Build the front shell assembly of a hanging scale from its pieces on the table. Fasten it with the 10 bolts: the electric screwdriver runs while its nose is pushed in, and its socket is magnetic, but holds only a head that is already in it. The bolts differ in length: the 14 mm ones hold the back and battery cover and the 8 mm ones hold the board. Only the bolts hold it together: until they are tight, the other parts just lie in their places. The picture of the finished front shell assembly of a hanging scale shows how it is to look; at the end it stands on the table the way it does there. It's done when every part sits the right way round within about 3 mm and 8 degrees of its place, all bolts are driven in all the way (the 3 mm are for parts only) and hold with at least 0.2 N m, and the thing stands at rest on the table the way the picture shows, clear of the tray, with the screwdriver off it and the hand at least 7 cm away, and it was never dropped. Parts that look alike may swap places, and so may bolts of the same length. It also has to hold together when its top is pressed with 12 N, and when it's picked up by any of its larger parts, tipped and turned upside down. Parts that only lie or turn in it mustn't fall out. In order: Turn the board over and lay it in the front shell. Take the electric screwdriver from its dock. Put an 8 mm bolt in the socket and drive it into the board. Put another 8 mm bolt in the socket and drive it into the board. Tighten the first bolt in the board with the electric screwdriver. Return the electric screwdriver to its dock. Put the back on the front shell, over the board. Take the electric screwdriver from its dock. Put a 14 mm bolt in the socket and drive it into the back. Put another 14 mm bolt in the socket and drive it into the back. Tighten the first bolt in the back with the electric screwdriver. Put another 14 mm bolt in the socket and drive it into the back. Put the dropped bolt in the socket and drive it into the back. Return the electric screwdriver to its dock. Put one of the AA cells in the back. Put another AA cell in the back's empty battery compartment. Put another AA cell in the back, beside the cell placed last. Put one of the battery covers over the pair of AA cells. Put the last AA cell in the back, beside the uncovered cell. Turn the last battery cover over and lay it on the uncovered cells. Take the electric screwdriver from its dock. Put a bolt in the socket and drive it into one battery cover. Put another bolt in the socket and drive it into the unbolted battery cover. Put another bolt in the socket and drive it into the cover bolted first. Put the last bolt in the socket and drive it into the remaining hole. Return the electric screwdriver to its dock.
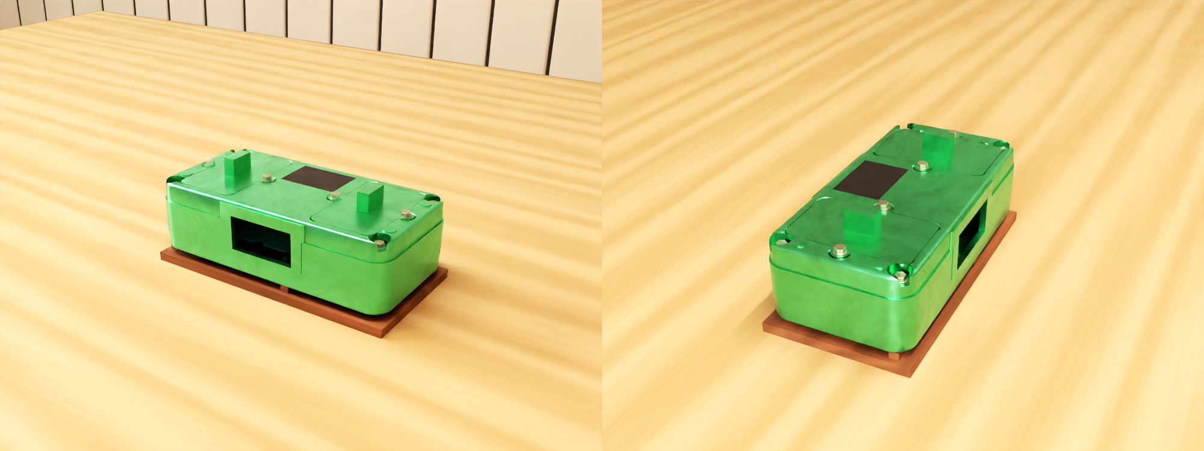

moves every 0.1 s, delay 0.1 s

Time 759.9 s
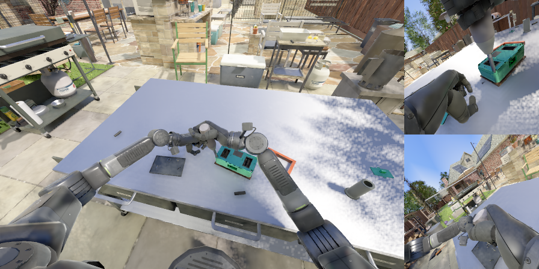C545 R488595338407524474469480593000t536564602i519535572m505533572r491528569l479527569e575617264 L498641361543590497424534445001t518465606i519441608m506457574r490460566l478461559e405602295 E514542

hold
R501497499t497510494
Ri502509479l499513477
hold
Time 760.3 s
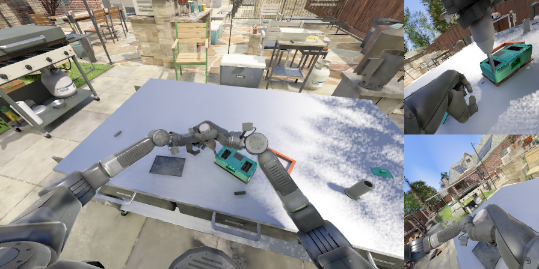C545 R488594338407524474469480593000t536564602i519535572m505533572r491528569l479527569e575617264 L498641362543590497424534445001t518465606i519441608m506457574r490460566l478461559e404602295 E514542

hold
R501498499
R501499499
hold
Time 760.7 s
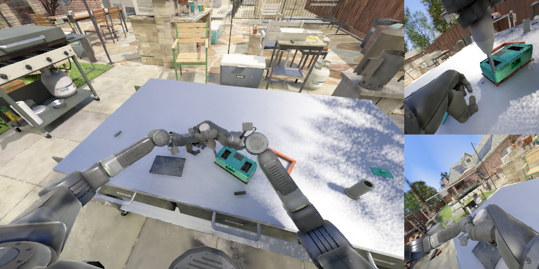C545 R488594338407524474469480593000t536564602i520535572m505533572r491528569l479527569e575617264 L498641362543590497424534445001t518465606i519441608m506457574r490460566l478461559e405603295 E514542

R501499499
hold
hold
R502499499
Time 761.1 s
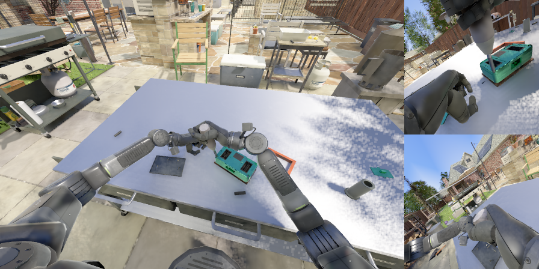C545 R488595339407525474469480593000t536564602i520535572m505533572r491528569l479527569e575617264 L498641362543590497424534445001t518465606i519441608m506457574r490460566l478461559e405603295 E514542

hold
hold
hold
hold
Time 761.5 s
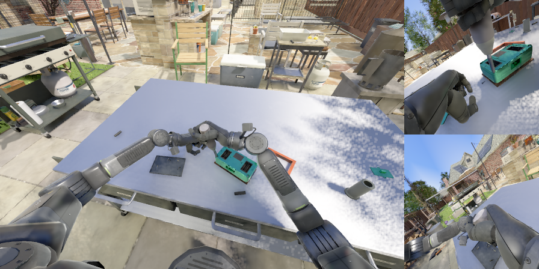C545 R488595339407525474469480593000t536564602i520535572m505533572r491528569l479527569e575617264 L498641362543590497424534445001t518465606i519441608m506457574r490460566l478461559e405603295 E514542

R501499499t498510494
hold
Rr499512483
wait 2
Rl498513477e497501500
Ri501509479
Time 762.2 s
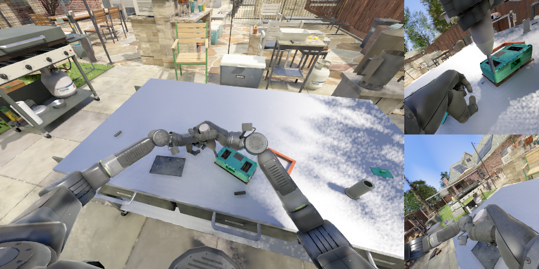C545 R488595339407525474468480593000t537564603i520535572m505533572r492528569l479528569e575617265 L498641362543590497424534445001t518465606i519441608m506457574r490460566l478461559e405603295 E514542

hold
hold
Rt497510494
R501497499
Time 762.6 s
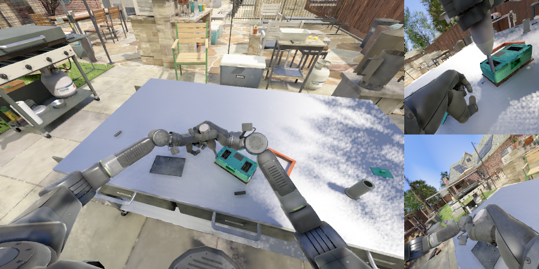C545 R488595339407525474468480593000t537564603i519535572m505533572r492528569l479527569e573618264 L498641362543590497424534445001t518465606i519441608m506457574r490460566l478461559e405603295 E514542

hold
hold
R501496498
R501497498l499513477
hold
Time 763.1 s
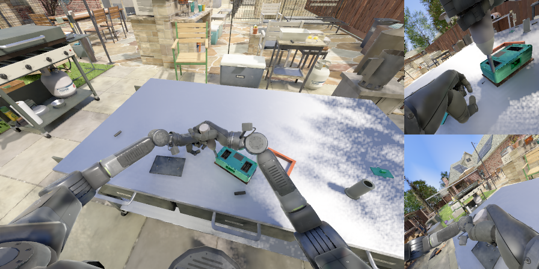C545 R488595339407525474468480593000t537564603i519535572m505533572r492528569l479527569e573618264 L498641362543590497424534445001t518465606i519441608m506457574r490460566l478461559e405603295 E514542

hold
R501498499r498512482
hold
hold
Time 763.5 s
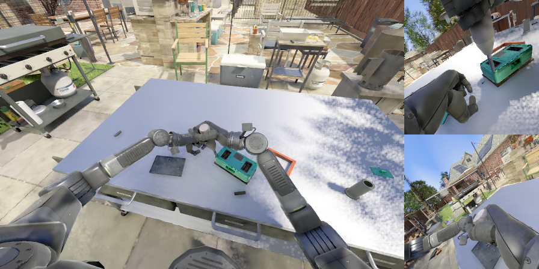C545 R488595338407525474468480593000t537564603i519535572m505533572r491528569l479527569e573618264 L498640362543590497424534445001t518465606i519441608m506457574r490460566l478461559e405603295 E514542

hold
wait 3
Re496501500
Ri502509479r499512482
hold
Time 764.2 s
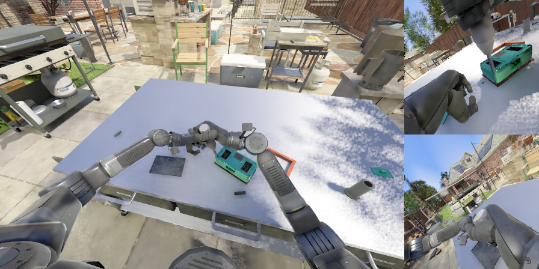C545 R488595339407525474468480593000t537564603i519535572m505533572r491528569l479527569e572618264 L498641362543590497424534445001t518465606i519441608m506457574r490460566l478461559e405603295 E514542

hold
R502499499
Rl498513477
hold
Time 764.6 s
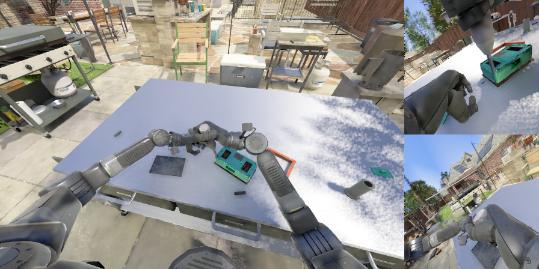C545 R488595339407525474468480593000t537564603i520535572m505533572r491528569l479527569e571619263 L498641362543590497424534445001t518465606i519441608m506457574r490460566l478461559e405603295 E514542

hold
R501498499
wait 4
R501497498
hold
Ri501509479
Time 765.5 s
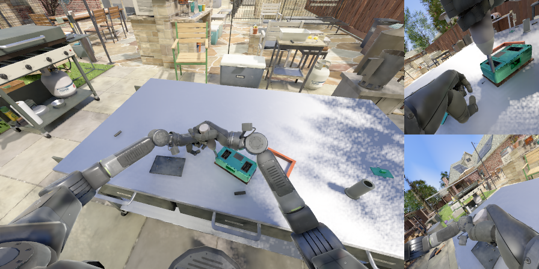C545 R488595339407525474468480593000t537564603i520535572m505533572r491528569l479527569e571619264 L498641362543590497424534445001t518465606i519441608m506457574r490460566l478461559e405603295 E514542

Rl499513476
hold
hold
Rr498512482e499499501
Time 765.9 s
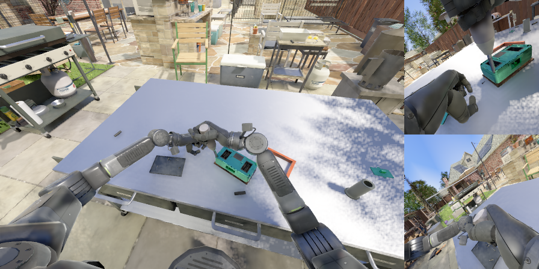C545 R488595338407525474468480593000t537564603i519535572m505533572r491528569l479527568e571619263 L498640362543590497424534445001t518465606i519441608m506457574r490460566l478461559e405603295 E514542

hold
R501498499m500510485
hold
hold
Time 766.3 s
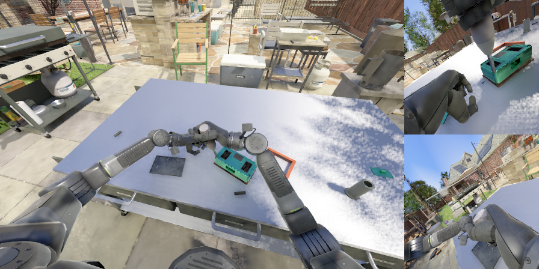C545 R488595338407525474468480593000t537564603i519535572m505533572r491528569l479527568e570619263 L498641362543590497424534445001t518465606i519441608m506457574r490460566l478461559e405603295 E514542

hold
R502499499
hold
R501498499
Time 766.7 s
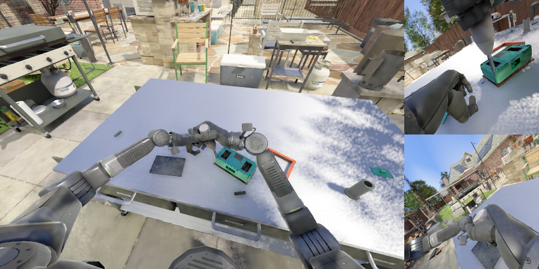C545 R488595338407525474468480593000t537564603i519535572m506533572r491528569l479527568e570619263 L498641362543590497424534445001t518465606i519441608m506457574r490460566l478461559e405603295 E514542

Ri502509479m500510484
hold
R502498499
hold
